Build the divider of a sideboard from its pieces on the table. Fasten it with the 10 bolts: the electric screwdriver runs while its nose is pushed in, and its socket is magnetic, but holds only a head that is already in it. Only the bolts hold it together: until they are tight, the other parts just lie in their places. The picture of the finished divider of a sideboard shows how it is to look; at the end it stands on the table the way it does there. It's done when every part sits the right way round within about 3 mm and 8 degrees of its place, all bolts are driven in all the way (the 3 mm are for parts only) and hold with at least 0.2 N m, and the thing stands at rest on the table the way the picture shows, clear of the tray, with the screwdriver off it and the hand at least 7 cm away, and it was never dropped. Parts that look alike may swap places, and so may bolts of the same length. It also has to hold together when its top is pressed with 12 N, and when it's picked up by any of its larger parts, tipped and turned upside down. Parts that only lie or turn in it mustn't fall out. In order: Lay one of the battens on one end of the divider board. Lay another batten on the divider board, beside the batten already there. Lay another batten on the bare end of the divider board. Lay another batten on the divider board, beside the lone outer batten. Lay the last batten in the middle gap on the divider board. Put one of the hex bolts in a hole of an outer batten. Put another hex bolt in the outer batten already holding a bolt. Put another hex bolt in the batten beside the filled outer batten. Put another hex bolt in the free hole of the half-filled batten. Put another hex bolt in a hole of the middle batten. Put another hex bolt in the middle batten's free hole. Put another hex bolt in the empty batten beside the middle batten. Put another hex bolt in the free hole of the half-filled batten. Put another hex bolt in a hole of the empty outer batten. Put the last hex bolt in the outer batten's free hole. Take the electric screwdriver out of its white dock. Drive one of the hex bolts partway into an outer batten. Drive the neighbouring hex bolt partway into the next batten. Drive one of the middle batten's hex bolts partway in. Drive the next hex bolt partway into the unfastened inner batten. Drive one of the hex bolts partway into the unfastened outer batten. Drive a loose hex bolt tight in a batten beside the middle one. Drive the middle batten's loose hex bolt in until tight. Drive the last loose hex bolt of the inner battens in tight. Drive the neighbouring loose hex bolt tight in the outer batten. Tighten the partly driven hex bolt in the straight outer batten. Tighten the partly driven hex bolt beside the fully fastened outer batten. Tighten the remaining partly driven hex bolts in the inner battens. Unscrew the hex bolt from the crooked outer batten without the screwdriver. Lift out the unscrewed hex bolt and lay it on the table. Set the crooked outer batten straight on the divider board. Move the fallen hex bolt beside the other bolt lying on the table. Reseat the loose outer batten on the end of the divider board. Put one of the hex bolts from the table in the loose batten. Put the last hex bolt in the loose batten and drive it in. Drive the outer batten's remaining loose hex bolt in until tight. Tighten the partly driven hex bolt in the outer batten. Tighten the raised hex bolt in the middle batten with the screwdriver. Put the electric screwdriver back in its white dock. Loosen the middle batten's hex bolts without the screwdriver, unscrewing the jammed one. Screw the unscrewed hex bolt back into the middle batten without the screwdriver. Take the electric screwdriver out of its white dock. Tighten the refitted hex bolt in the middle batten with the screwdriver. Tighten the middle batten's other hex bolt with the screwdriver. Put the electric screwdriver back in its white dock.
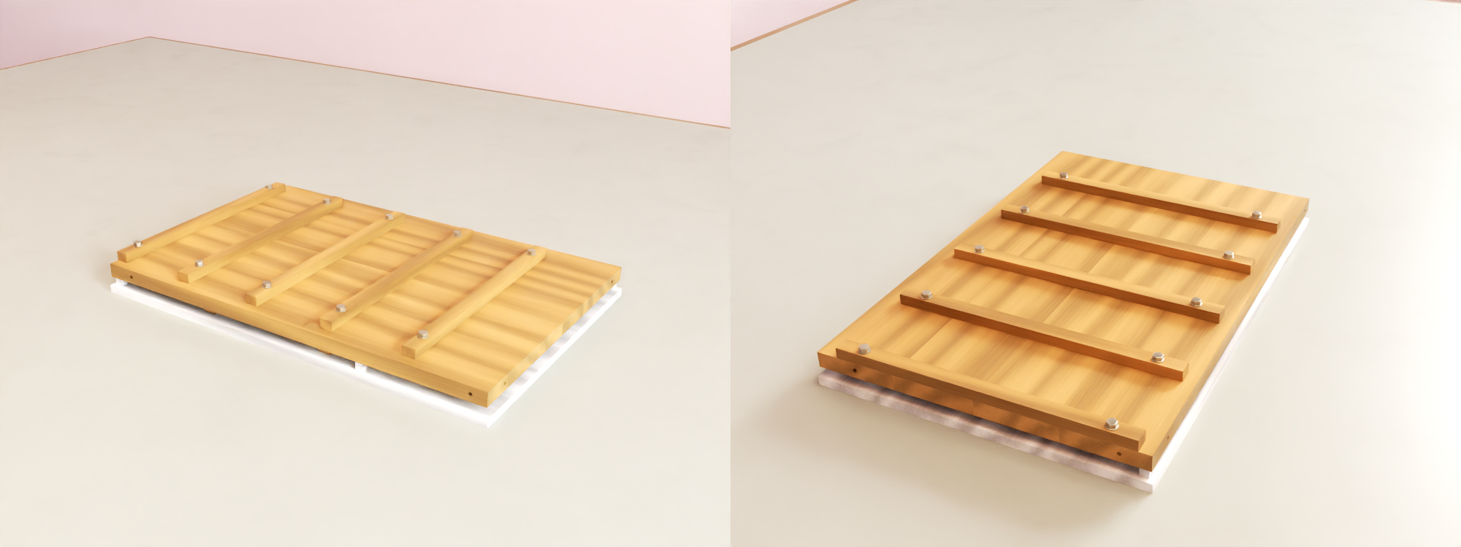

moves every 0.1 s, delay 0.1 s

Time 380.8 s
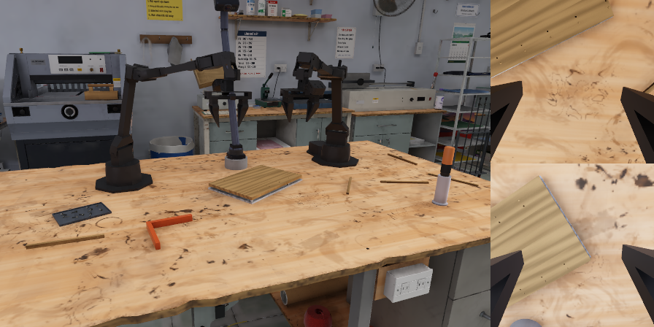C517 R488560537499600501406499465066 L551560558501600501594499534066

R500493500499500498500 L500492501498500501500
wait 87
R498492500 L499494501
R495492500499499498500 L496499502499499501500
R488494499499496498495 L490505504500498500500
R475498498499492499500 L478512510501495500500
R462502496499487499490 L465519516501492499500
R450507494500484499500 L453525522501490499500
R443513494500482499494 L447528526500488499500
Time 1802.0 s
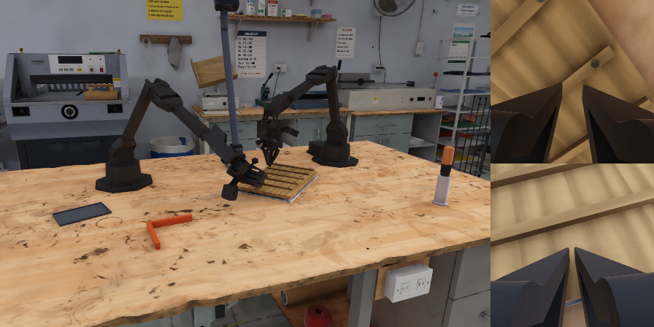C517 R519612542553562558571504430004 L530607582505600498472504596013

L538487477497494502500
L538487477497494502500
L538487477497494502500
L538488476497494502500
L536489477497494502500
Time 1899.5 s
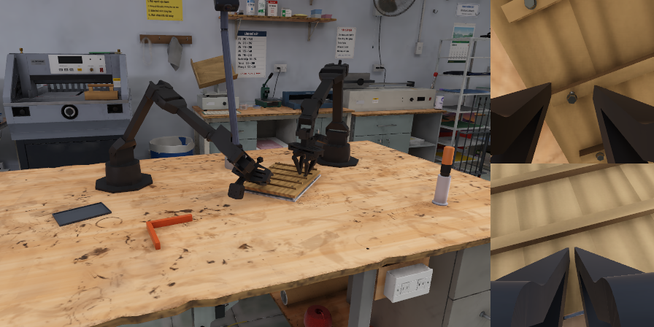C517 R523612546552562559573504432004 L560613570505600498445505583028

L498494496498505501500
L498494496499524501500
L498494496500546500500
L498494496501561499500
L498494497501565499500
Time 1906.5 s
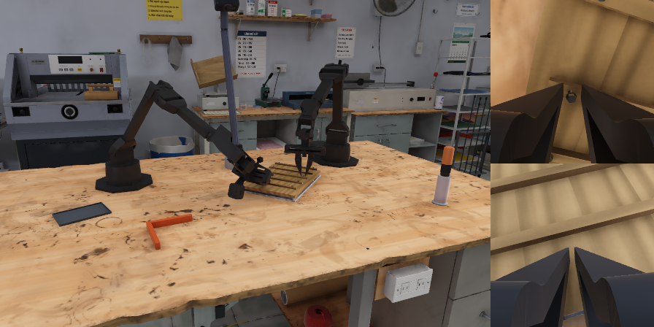C517 R523612546552562559573504432004 L560613571505600498405506530012

hold
hold
hold
hold
L498493497499499501495
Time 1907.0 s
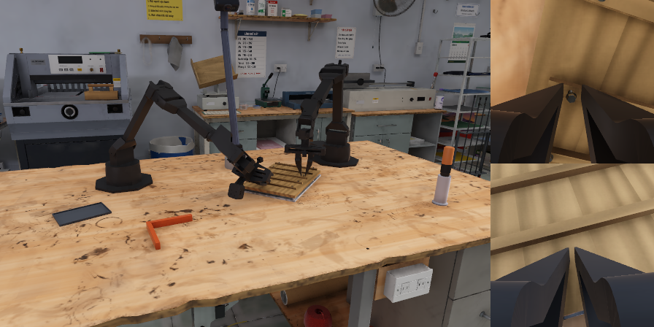C517 R523612546552562559573504432004 L560613571505600498405506530012

L498493497498497501500
L498493497498491501500
L497494497497479502497
L497494497497466502500
L497494497496451503500
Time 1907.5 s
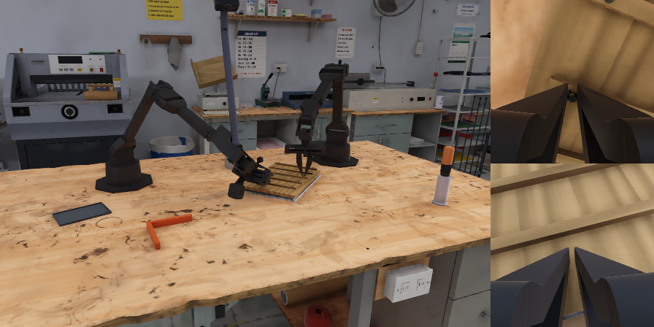C517 R523612546552562559573504432004 L560613571505600498402506520006

L497494497496440503506
L497494497495434503500
L498494497495432503500
L498494498495432503500
L497494498495432503500
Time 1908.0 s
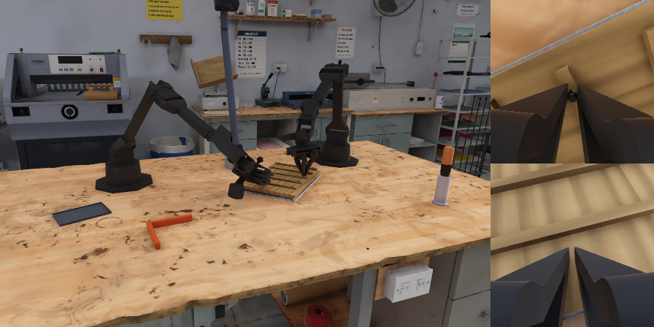C517 R523612546552562559573504432004 L560613571505600498420503440006

L497494498495432504500
L497494498495432504500
L498494498495432504500
L498494498496432503500
L498494498496431503500
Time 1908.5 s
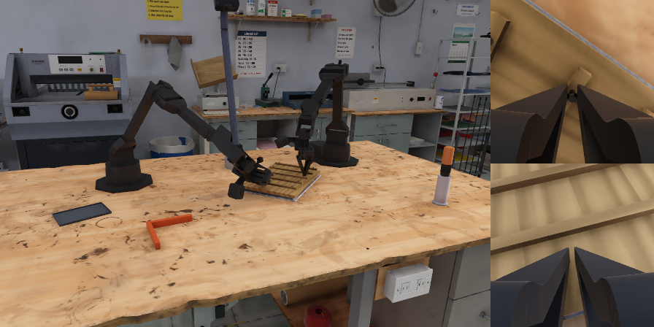C517 R523612546552562559573504432004 L560613570505600497519496402006

L498494499496431503500
L497494499495431504500
L497494498495432504500
L497494498495432503500
L497494499495432503500
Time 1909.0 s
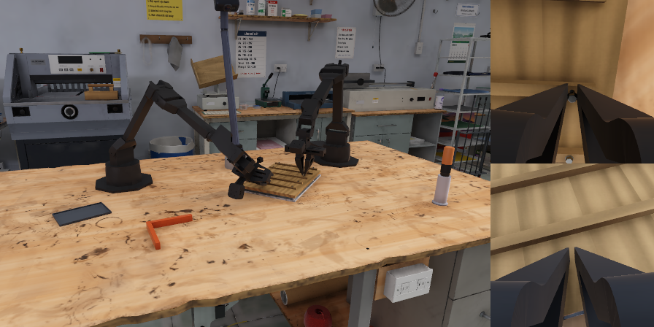C517 R523612546552562559573504432004 L560613570505600497590494456006

L497494499495432503500
L497494499496433503500
L497494499496433503500
L497494499495432504500
L497494498495432503500
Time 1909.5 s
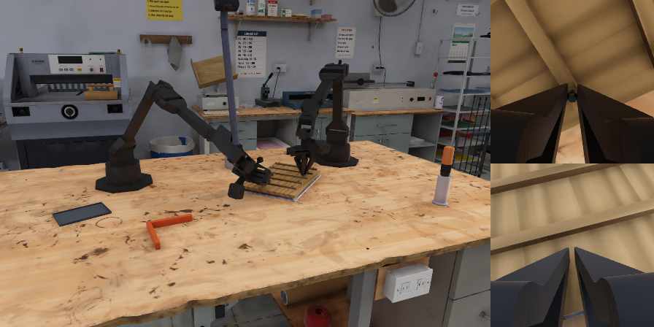C517 R523612546552562559573504432004 L560613570505600498578497562006

L497494498495432503500
L497494498495432503500
L497494498495432503500
L497494498495432503500
L497494498496438503522
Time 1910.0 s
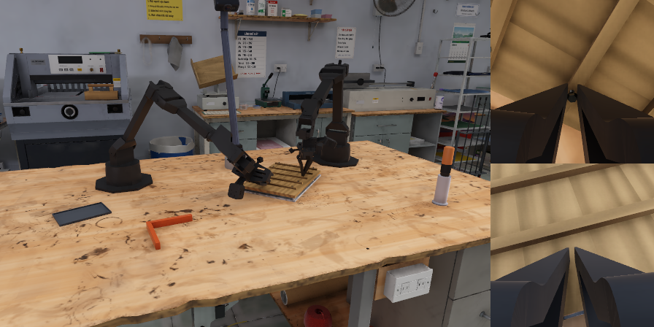C517 R523612546552562559573504432004 L560613570505600498498503600006

L497494498497457503500
hold
L497494498498493501500
hold
hold
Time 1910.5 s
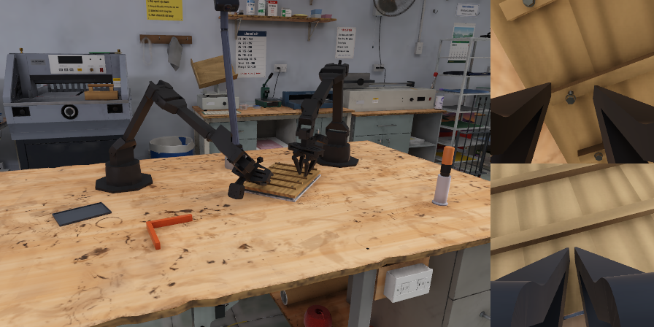C517 R523612546552562559573504432004 L560613571505600498443505582028

hold
hold
hold
hold
hold
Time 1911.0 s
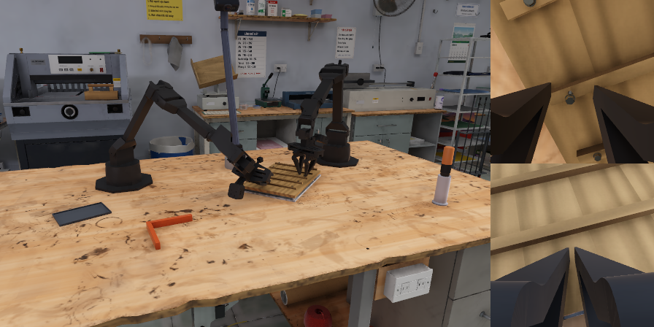C517 R523612546552562559573504432004 L560613571505600498443505582028

hold
hold
hold
hold
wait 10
L498494497498500501484
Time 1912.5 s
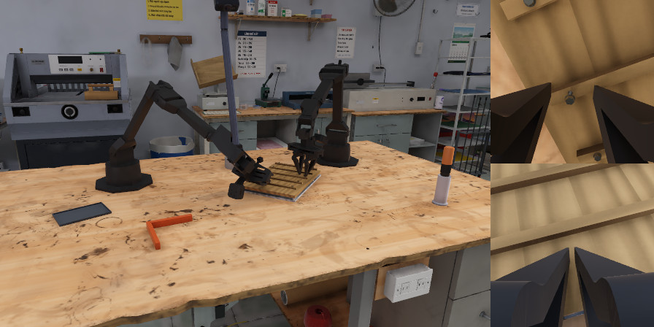C517 R523612546552562559573504432004 L560613571505600498443505582028

hold
hold
hold
hold
hold
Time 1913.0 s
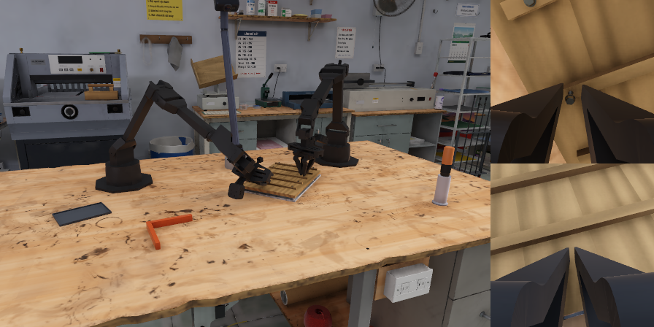C517 R523612546552562559573504432004 L560613571505600498443505582012

hold
hold
hold
hold
hold
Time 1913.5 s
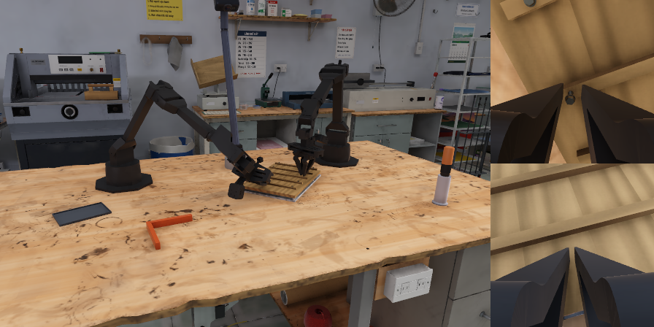C517 R523612546552562559573504432004 L560613571505600498443505582012

hold
L498494498499500501495
hold
hold
L498494497498500501497
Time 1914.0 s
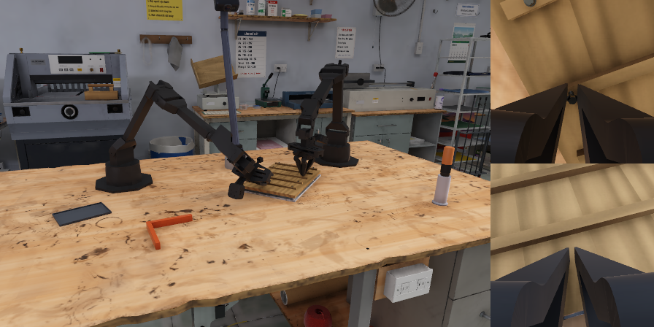C517 R523612546552562559573504432004 L560613571505600498443505582006

hold
hold
L498494497498500501506
hold
hold
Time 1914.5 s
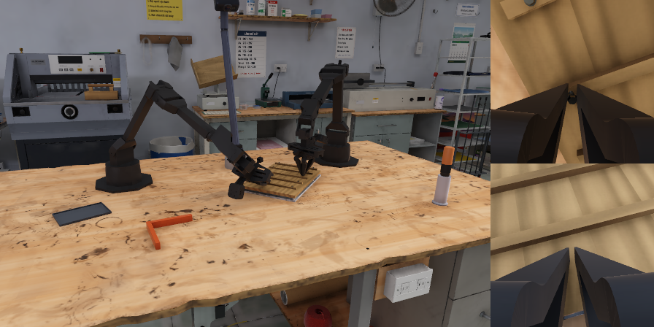C517 R523612546552562559573504432004 L560613571506600498443505582006

hold
hold
hold
hold
hold
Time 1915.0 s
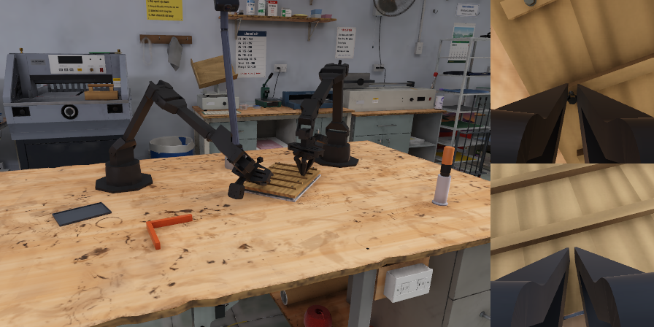C517 R523612546552562559573504432004 L560613571506600498443505582006

hold
hold
hold
hold
hold
